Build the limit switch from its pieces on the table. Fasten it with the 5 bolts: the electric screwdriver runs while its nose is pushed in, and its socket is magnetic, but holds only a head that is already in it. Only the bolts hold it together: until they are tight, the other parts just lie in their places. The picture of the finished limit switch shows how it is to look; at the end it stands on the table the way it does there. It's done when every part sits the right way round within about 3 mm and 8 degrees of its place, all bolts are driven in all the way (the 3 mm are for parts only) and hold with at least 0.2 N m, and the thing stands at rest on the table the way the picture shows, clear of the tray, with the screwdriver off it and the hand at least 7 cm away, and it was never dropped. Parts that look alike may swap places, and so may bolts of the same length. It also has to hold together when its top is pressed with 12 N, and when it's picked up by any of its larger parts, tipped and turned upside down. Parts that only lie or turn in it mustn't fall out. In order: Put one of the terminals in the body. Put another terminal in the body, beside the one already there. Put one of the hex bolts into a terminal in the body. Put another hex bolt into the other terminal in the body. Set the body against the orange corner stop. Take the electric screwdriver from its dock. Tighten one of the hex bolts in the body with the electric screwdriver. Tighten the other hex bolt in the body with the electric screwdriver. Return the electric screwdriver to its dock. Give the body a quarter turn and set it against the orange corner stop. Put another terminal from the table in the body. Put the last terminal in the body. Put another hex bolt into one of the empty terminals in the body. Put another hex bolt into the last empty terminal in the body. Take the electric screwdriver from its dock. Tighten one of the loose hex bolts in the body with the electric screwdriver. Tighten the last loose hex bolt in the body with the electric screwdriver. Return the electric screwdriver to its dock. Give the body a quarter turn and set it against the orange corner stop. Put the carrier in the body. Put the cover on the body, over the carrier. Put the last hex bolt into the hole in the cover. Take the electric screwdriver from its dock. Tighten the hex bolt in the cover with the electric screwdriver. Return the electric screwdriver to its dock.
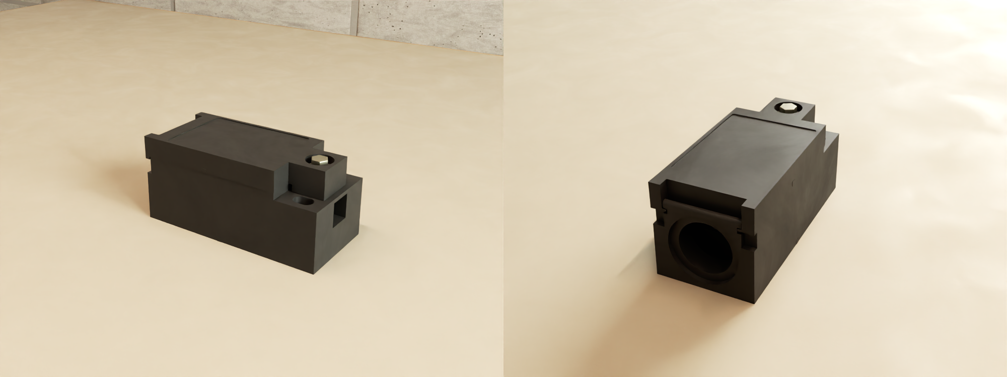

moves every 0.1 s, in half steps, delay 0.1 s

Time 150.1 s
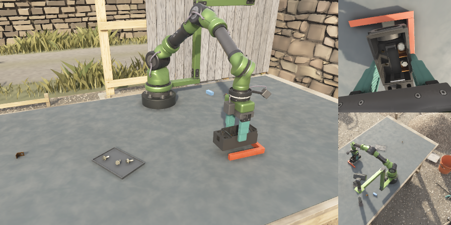C525 R554610434500600500534500406060e529521500

R506526498
R503516497
hold
hold
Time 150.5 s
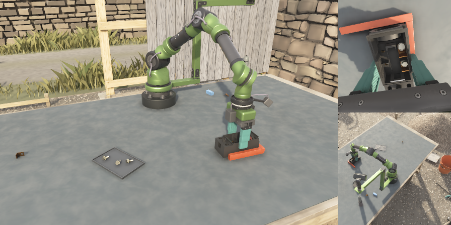C525 R555616433501600500532500405060e531524499

hold
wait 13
R501502502
R501506502
R504506499
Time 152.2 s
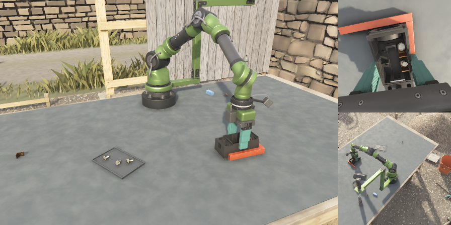C525 R555616433501600500532499405060e531524499

R506504498500502500516
R506502498
R504500499500500500500
hold
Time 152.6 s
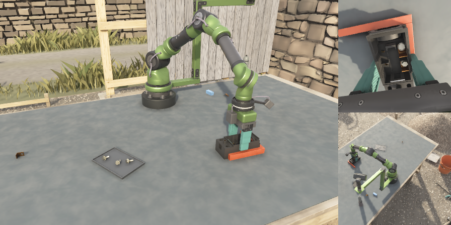C525 R556617433500600500531500405060e532525498

hold
hold
hold
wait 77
R500494500
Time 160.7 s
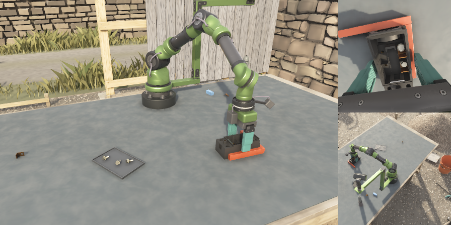C525 R556617433500600500531500405076e532525498

R500478500
R498462501
R500452506
R507448520502498499484e496474527
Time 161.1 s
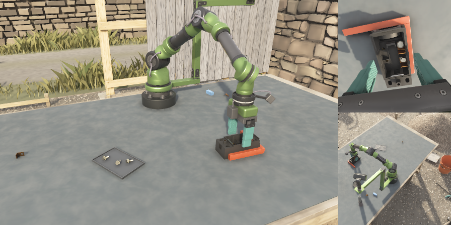C525 R556611433501600500531499405076e531523499

R515444545503496497500
R522444570505494496500
R524450587506492498500
R526460596506492498500
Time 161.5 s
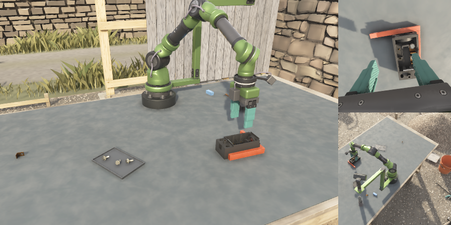C525 R560599444503600502535500406062e529515508

R527466597506492495500
R530468598506490495500
R530470598508490494500
R530470598508490494500
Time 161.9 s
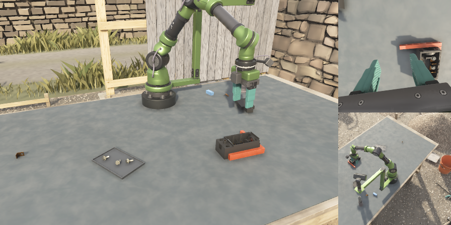C525 R566592465506600506541503409060e523505521

R530470598508490494500
R531470599508488494500
R530470601506488492500e457478526
R530470601508488491500
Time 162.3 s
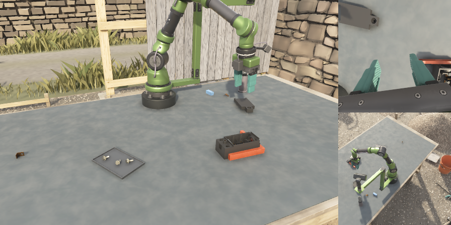C525 R572585487511599511549505413060e516499530

R529470596508488491500e460484515
R530472598508488491500
R527472597506488492500
R527474600506488492500e473492512
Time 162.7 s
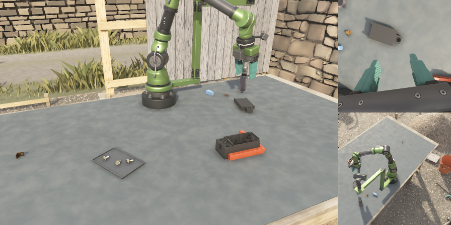C525 R579579508516597517557505418060e507496534

R530476601506488492500
R533478598507490489500
R531478599507488489500
R528478599505490491500e493498504
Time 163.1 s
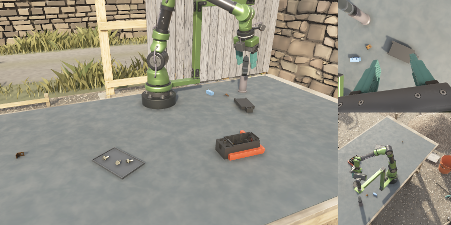C525 R585574530521595523564504423060e502494537

R528478599505490491500
R530478598505490491500
R534482602504490492500
R534486599505492493500e521506500
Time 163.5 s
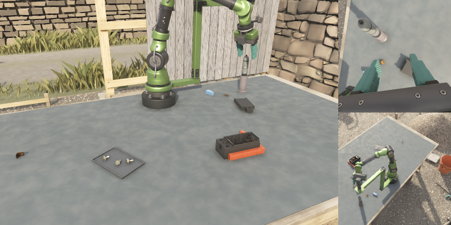C525 R591569551525593528570502428060e502494538

R531490599505492493500
R530496595504494492500e530508496
R525512592502494493500
R517528567e535512492
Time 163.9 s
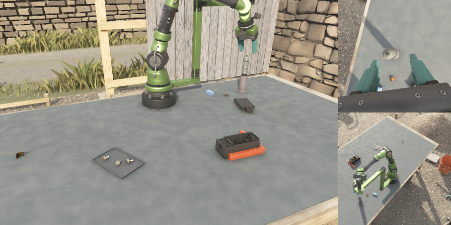C525 R598568573528591531574500432060e507495539

R507548536503498497500
R504558507
R501562502
R500554500
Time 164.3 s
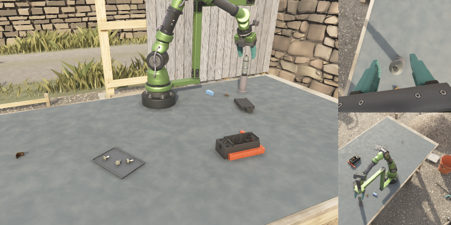C525 R600578580529590533575500433060e514498537

R500540497
R500526497
hold
R499504498
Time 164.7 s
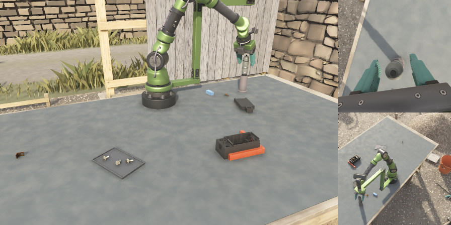C525 R600586580529590533575500433060e518499536

hold
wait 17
R501500502
R501500504500500500460
R500500503500500500460
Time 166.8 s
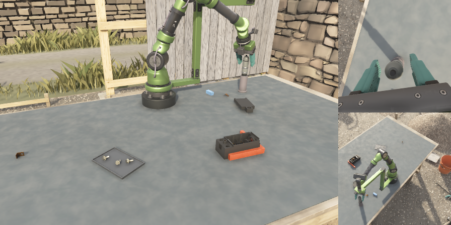C525 R600586580529590533575500433060e518500536

R500500500500500500460
hold
R500500500500500500460
R500500500500500500466
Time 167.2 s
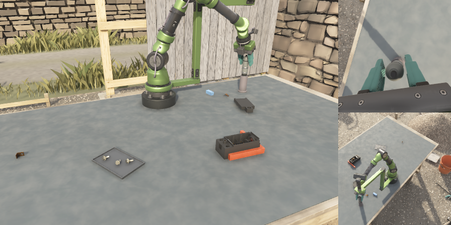C525 R600586580529590533575500433034e518500536

hold
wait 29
R500494500
R500476500
R500450500
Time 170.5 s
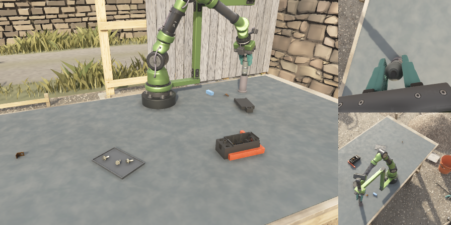C525 R600586580529590533575500433031e518500537

R500426500
R500412500
R502408499
R500412484
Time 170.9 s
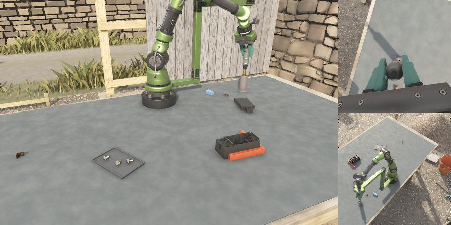C525 R600572580529590533575500433031e512497538

R491424455
R484442428
R479466410
R476486403
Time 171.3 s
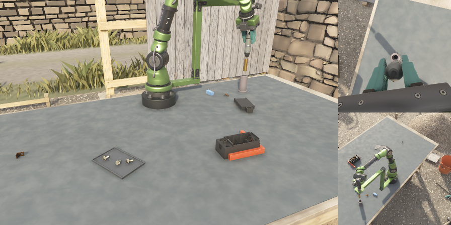C525 R598556571529590533575500433031e505495538

R473496400
R472498398
R472500395
R472502395
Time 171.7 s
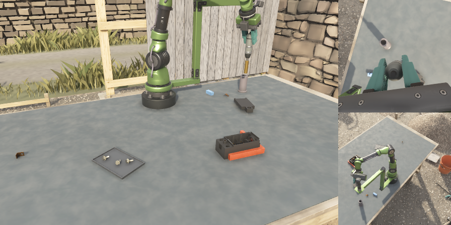C525 R592554550529590533575500433031e498493537

R473504397
R473504397
R473504397
R473506397
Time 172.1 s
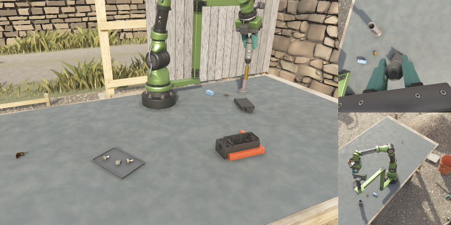C525 R586555527529590533575500433031e497493534

R473506397
R473506400
R473506400
R473508397
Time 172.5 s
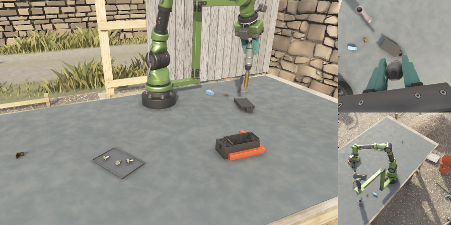C525 R581556505529590533575500433031e499495528

R474510394
R475510396
R475512398
R473514400
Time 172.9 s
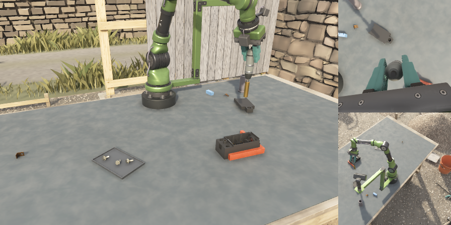C525 R575558482529590533575500434031e503498517

R473514397
R474512394
R471514397
R470518399499500498500
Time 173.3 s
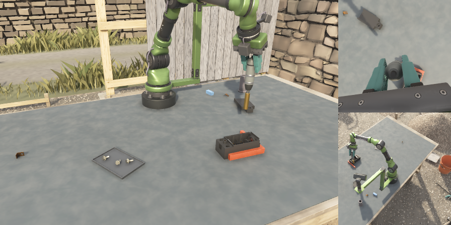C525 R570561463529590533575501434031e507506503

R473524403
R477528410
R481532425
R488532445
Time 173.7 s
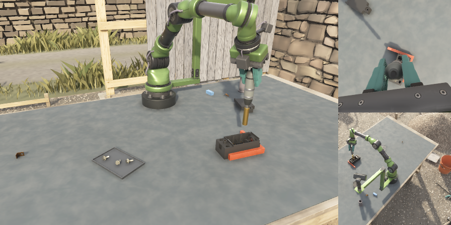C525 R564566441529590533575500434031e509519488

R494532471
R497524490
R499512498
hold
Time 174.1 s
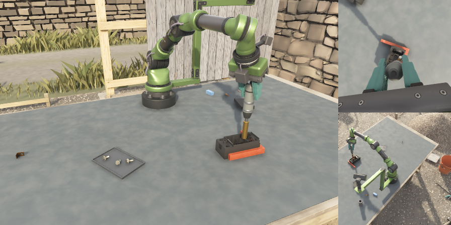C525 R561573431529590533575500434031e510526482

hold
hold
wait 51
R507500502
R516500507503500500500
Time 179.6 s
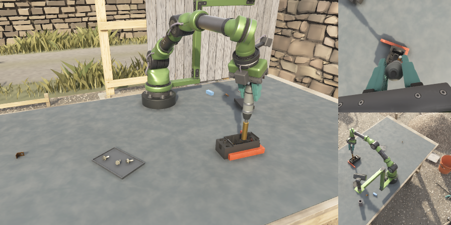C525 R561574431529590533575500434031e510526482

R523506509507500502500
R527512504510500502500
R521518500510500502500
R511522501
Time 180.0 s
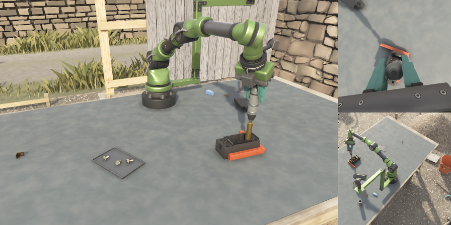C525 R566576433528588538575504434031e514532480

R504518502
R500508500
R499504498
R499504498
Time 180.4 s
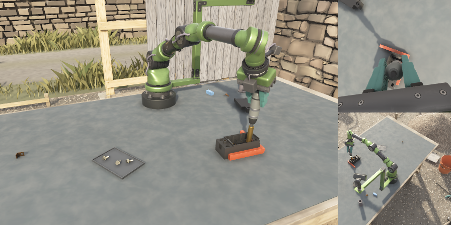C525 R567579433528588539575505434031e515535479

R498504501
R497504500
R494504500
R493502498
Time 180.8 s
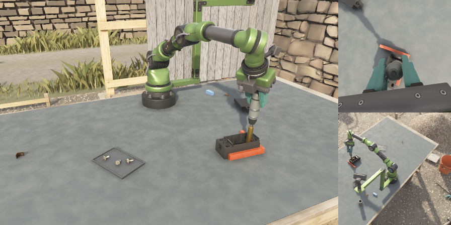C525 R567579433528588539575505434031e515534479

R493502498
R493502498
R495502497
R496502498
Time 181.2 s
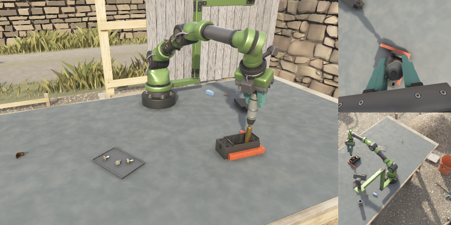C525 R566579433528588539575505434031e514533479

R500500500
R501498502
R503496500
R503494500
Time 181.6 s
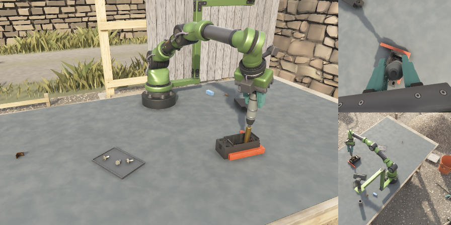C525 R565579432528588539575506434031e514533479

R500488503497500500500
R495482507493500498500
R491476508492500496500
R488476505492500496500
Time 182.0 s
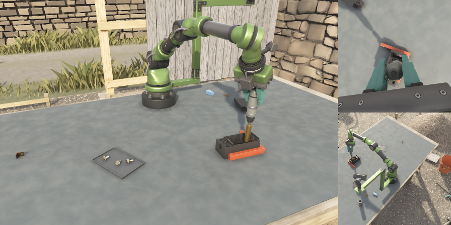C525 R565577433529589536575503434031e513530481

R486482499
R482490491497500500500
R484496490
hold
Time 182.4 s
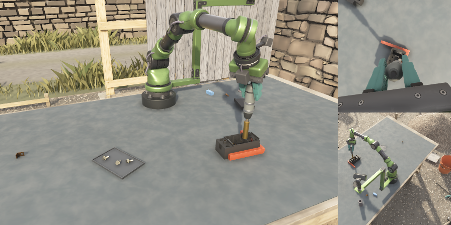C525 R562574433530590533575500434031e510525483

R499498498
hold
hold
hold
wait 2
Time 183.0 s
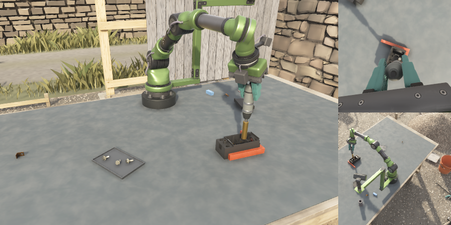C525 R561574432530590533575500434031e510525483

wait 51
R501500507497500497500
R503504516495500491500
R498508520490500485500e463450531
R488512520489500483500
R489516515491500486500
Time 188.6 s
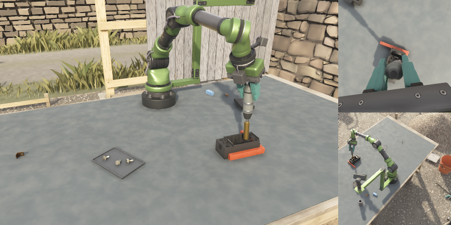C525 R562575435535589529575492434031e506518487

R495520507494500492500
R497514503
R498506501
hold
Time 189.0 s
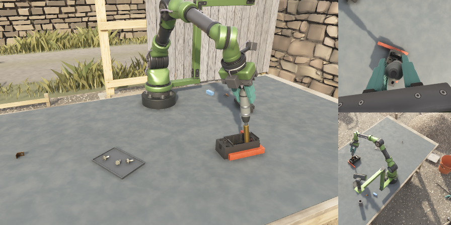C525 R560579437541588525574484434031e501513491

hold
hold
R499500498500498500500
R499502498500494500500
R500504500500494500500
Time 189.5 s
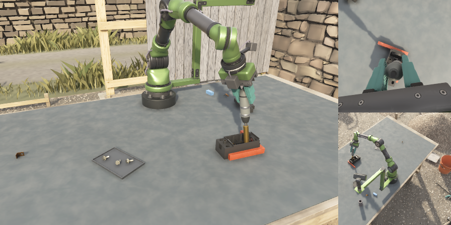C525 R560579437541588525574484435031e501513490

R500504500
R500502500
R500504500
R500504500
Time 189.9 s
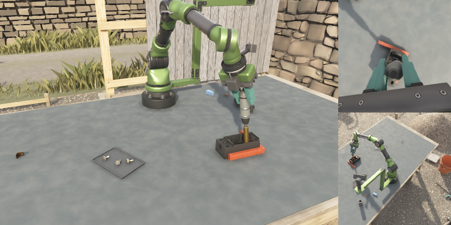C525 R560580437540588526576484437031e502514490

R500506500
R500508500
R500510500
R500510500
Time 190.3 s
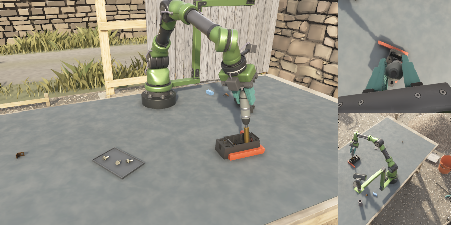C525 R560580437541588525576483437031e502514490

R498510501
R498510501
hold
hold
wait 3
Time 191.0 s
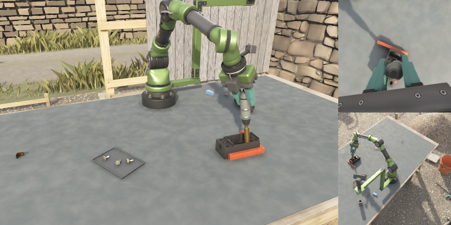C525 R560581436541588525576483437031e502514490

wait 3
R497510503501498502500
R495508504500494503500
R494508505501492504500
hold
R496508501
